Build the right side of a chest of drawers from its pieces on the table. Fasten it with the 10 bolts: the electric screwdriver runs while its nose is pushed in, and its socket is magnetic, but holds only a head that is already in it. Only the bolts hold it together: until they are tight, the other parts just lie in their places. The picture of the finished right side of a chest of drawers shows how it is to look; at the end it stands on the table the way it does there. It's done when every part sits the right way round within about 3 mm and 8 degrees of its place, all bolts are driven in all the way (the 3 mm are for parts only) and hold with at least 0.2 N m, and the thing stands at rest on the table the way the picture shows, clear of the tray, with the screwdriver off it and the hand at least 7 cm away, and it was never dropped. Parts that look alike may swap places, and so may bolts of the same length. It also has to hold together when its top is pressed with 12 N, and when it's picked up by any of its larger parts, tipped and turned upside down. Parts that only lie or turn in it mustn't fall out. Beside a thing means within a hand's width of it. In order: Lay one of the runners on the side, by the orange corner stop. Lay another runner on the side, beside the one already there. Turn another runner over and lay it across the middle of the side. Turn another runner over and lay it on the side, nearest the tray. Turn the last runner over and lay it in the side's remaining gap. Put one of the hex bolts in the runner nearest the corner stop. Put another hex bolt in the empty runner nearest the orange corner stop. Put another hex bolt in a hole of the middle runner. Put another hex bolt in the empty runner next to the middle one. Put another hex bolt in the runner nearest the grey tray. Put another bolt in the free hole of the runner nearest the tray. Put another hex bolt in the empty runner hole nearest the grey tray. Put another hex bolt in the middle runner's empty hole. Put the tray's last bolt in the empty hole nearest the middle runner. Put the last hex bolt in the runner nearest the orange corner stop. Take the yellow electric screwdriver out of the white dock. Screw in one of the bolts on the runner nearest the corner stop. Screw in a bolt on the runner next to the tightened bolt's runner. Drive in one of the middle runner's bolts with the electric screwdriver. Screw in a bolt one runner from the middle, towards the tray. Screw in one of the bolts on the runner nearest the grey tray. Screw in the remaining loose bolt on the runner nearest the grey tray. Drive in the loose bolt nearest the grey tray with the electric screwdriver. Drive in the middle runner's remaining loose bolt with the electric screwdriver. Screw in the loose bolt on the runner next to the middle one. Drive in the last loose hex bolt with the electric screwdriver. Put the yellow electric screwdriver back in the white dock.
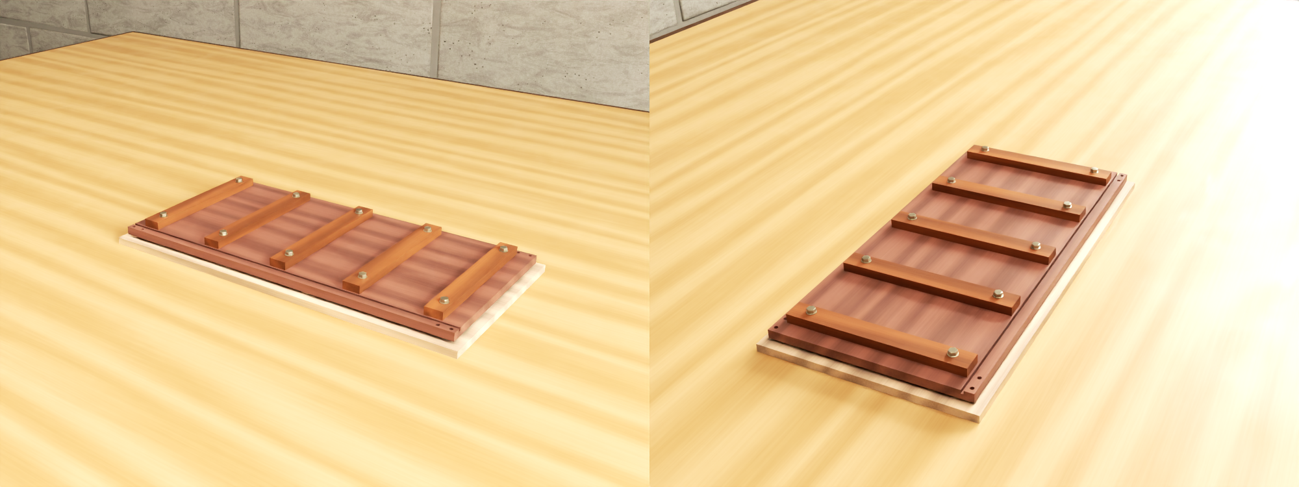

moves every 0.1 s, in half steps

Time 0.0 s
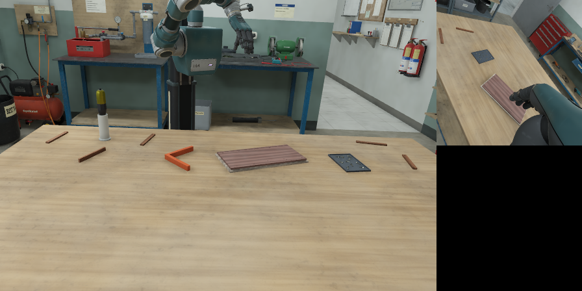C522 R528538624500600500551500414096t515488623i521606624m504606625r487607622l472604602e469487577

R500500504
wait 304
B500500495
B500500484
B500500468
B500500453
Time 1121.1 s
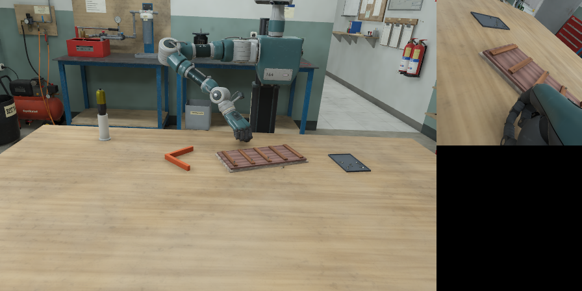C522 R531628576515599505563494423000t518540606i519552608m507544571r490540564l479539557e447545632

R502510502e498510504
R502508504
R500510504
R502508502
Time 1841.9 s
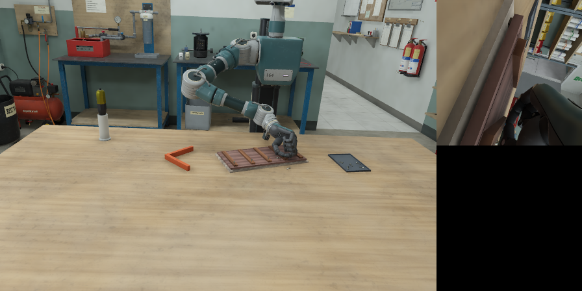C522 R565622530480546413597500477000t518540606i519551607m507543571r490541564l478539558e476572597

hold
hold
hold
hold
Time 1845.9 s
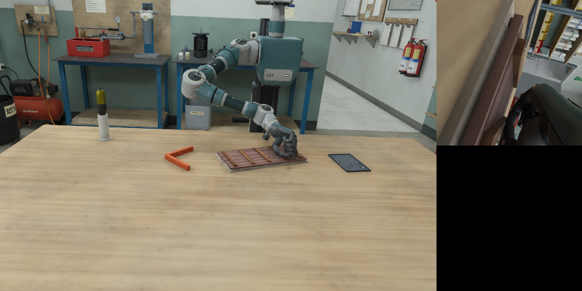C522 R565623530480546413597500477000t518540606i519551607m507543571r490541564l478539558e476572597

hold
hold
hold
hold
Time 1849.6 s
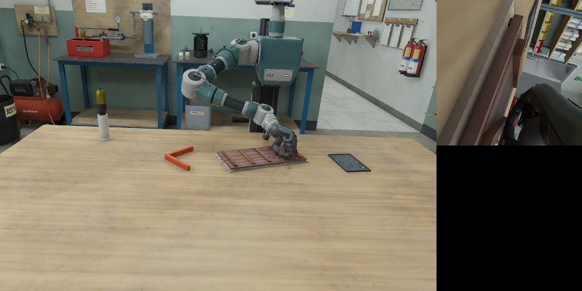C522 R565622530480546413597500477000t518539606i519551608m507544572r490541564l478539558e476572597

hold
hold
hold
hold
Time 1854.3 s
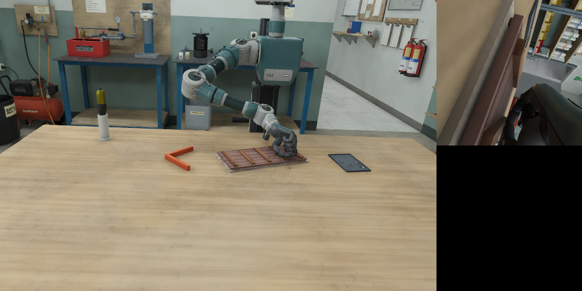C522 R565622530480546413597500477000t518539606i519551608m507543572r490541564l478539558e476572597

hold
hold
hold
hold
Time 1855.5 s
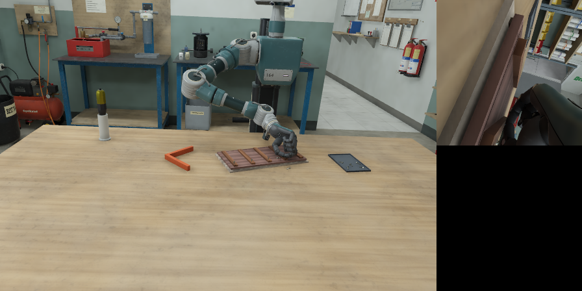C522 R565623530480546413597500477000t518540606i519551607m507543571r490541564l478539558e476572597

hold
hold
hold
hold
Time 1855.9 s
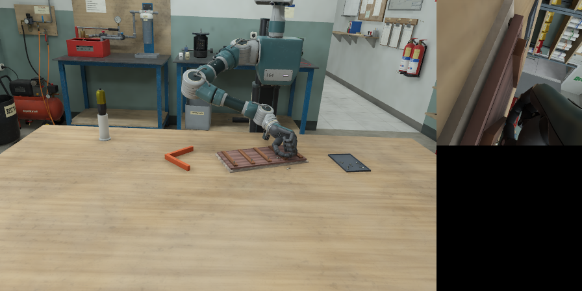C522 R565623530480546413597500477000t518540606i519551607m507543572r490541564l478539558e476572597

hold
hold
hold
hold
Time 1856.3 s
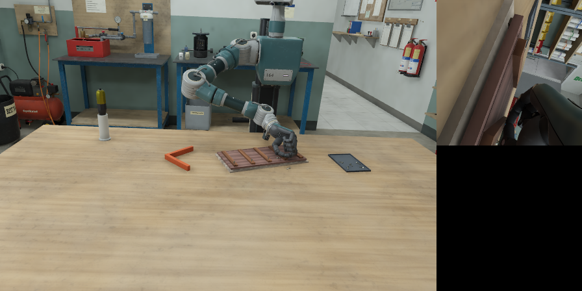C522 R565623530480546413597500477000t518540606i519551607m507543572r490541564l478539558e476572597

hold
hold
hold
hold
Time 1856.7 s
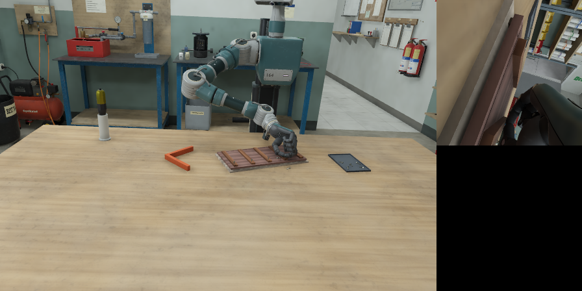C522 R565623530480546413597500477000t518540606i519551607m507543572r490541564l478539558e476572597

hold
hold
hold
hold
hold
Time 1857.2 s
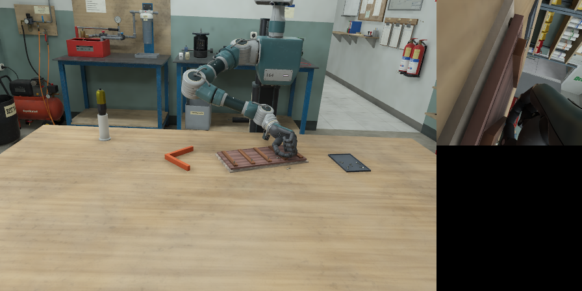C522 R565623530480546413597500477000t518540606i519551607m507543571r490541564l478539558e476572597

hold
hold
hold
hold
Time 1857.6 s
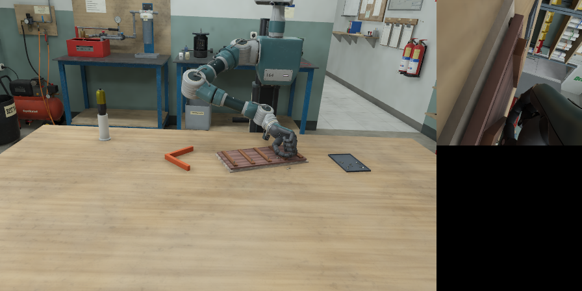C522 R565623530480546413597500477000t518540606i519551607m507543571r490541564l478539558e476572597

hold
hold
hold
hold
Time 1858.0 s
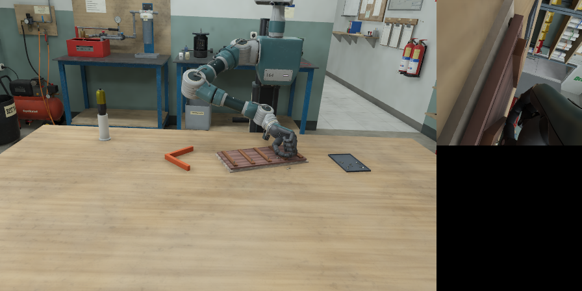C522 R565623530480546413597500477000t518540606i519551607m507543572r490541564l478539558e476572597

hold
hold
hold
hold
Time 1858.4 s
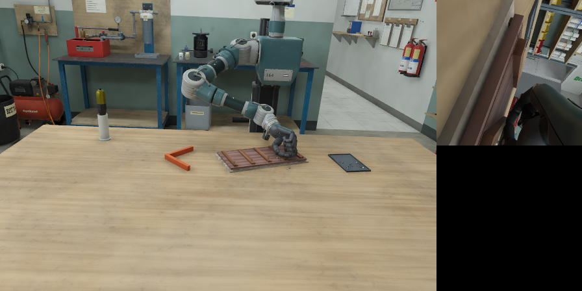C522 R565623530480546413597500477000t518540606i519551607m507543572r490541564l478539558e476572597

hold
hold
hold
hold
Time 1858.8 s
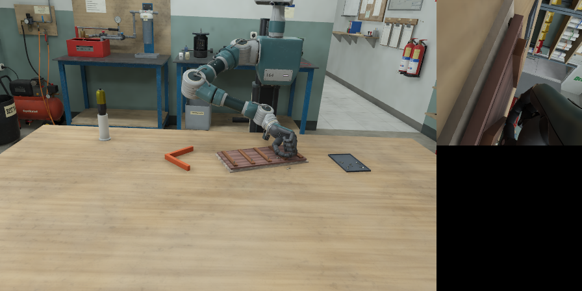C522 R565622530480546413597500477000t518539606i519551608m507543572r490541564l478539558e476572597

hold
hold
hold
hold
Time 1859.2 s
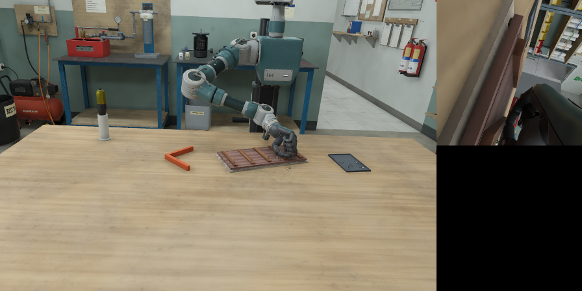C522 R565623530480546413597500477000t518540606i519551607m507543572r490541564l478539558e476572597

hold
hold
hold
hold
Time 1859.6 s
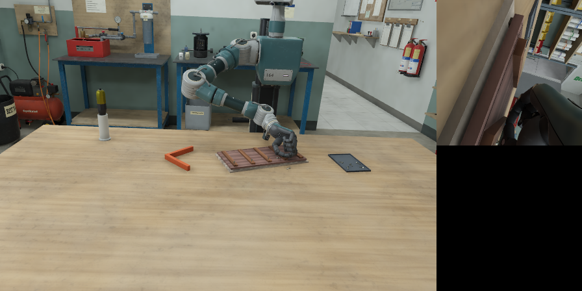C522 R565623530480546413597500477000t518540606i519551607m507543571r490541564l478539558e476572597

hold
hold
hold
hold
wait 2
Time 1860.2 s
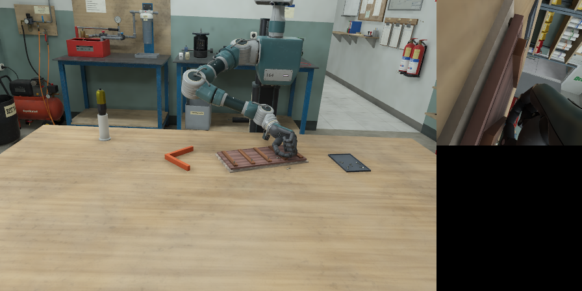C522 R565623530480546413597500477000t518540606i519551607m507543571r490541564l478539558e476572597

hold
hold
hold
hold
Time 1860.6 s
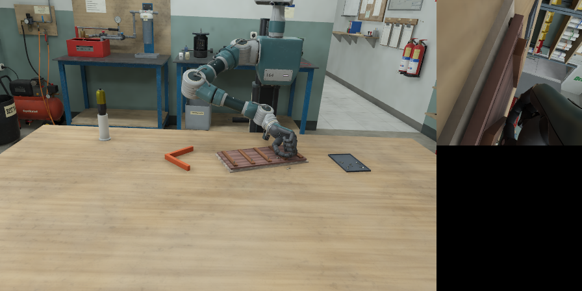C522 R565623530480546413597500477000t518540606i519551607m507543572r490541564l478539558e476572597

hold
hold
hold
hold
hold
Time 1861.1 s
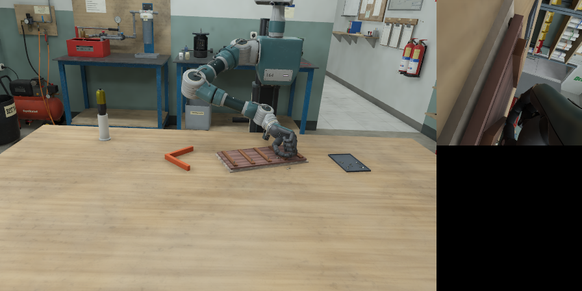C522 R565622530480546413597500477000t518539606i519551608m507544572r490541564l478539558e476572597

hold
hold
hold
hold
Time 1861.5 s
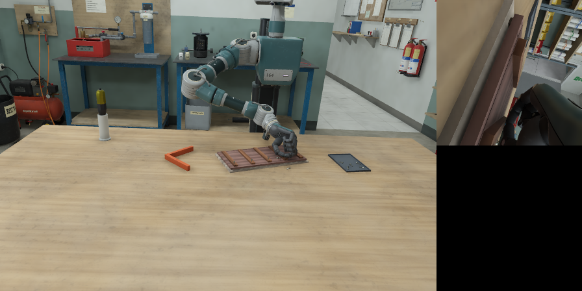C522 R565623530480546413597500477000t518539606i519551608m507544572r490541564l478539558e476572597

hold
hold
hold
hold
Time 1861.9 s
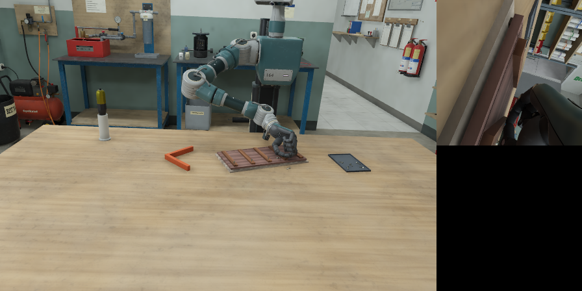C522 R565623530480546413597500477000t518539606i519551608m507543572r490541564l478539558e476572597

hold
hold
hold
hold
